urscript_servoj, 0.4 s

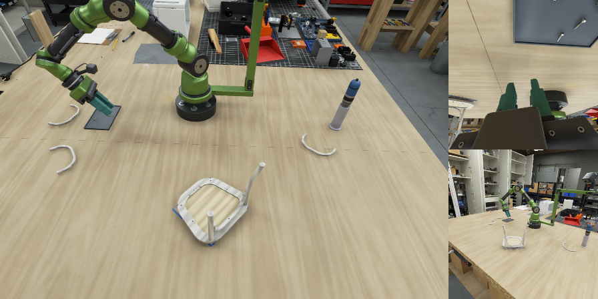R joints 47 38 -34 98 -9 103 -46, 134 -303 92, -3 56 -83, -97 -20 -10, 26. Camera 835 110 656, -68 1 -73, -2 100 3
servoj([0.8222, 0.6682, -0.5859, 1.7075, -0.1503, 1.8033, -0.8064])
rq_move(184)

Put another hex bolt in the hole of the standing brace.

servoj([0.9620, 0.9044, -0.6851, 1.5095, -0.2122, 2.0848, -0.9229])
